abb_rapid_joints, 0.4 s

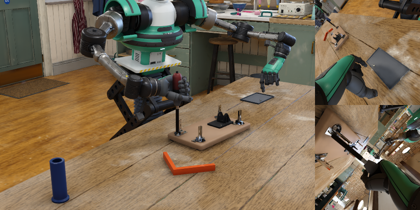R joints 81 59 -90 56 -4 77 -21, 618 -303 180, 78 62 -8, -63 76 -15, 0, tips 35 63 103, 20 37 70, 6 35 70, -9 31 65, -21 29 64. L joints 54 57 -44 86 93 -88 -77, 490 305 70, 2 18 -98, 11 98 18, 51, tips 15 -2 125, 15 -92 125, 6 -43 74, -10 -40 66, -22 -39 60. Torso joints 223. Base. Camera 1612 -1290 594, -73 60 -31, 64 77 -1
T_ROB_R: MoveAbsJ [81.1,58.7,-90.5,55.8,-3.9,76.7,-20.6], vmax, fine, tool0;
T_ROB_R: g_MoveTo 0.0;
T_ROB_R: Set_thumb [35.4,63.3,102.6];
T_ROB_R: Set_index [19.8,36.7,69.7];
T_ROB_R: Set_middle [5.5,35.4,69.5];
T_ROB_R: Set_ring [-9.0,30.7,65.4];
T_ROB_R: Set_little [-21.4,29.3,63.6];
T_ROB_L: MoveAbsJ [53.5,56.7,-44.0,86.3,93.0,-87.9,-76.7], vmax, fine, tool0;
T_ROB_L: g_MoveTo 51.0;
T_ROB_L: Set_thumb [14.9,-1.7,124.9];
T_ROB_L: Set_index [14.8,-92.1,125.1];
T_ROB_L: Set_middle [6.4,-43.1,74.2];
T_ROB_L: Set_ring [-9.6,-39.9,66.2];
T_ROB_L: Set_little [-21.6,-38.7,59.9];
Set_torso [223.0];
Set_base [0.0,0.0,0.0];

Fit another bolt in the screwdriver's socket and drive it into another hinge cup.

T_ROB_R: MoveAbsJ [81.2,59.4,-90.4,56.5,-4.0,76.6,-20.3], vmax, fine, tool0;
T_ROB_R: Set_thumb [34.6,65.0,101.7];
T_ROB_R: Set_index [20.8,43.7,56.7];
T_ROB_R: Set_middle [6.1,42.4,56.5];
T_ROB_R: Set_ring [-10.5,41.6,54.1];
T_ROB_R: Set_little [-22.4,39.4,48.1];
T_ROB_L: MoveAbsJ [53.5,56.8,-44.0,86.5,93.1,-87.9,-76.7], vmax, fine, tool0;
T_ROB_L: g_MoveTo 51.3;
T_ROB_L: Set_thumb [15.0,-1.7,124.9];
T_ROB_L: Set_index [14.9,-92.1,125.1];
T_ROB_L: Set_middle [6.4,-43.1,74.3];
T_ROB_L: Set_ring [-9.6,-39.8,66.3];
T_ROB_L: Set_little [-21.5,-38.7,60.0];
Set_base [0.0,-0.1,0.0];
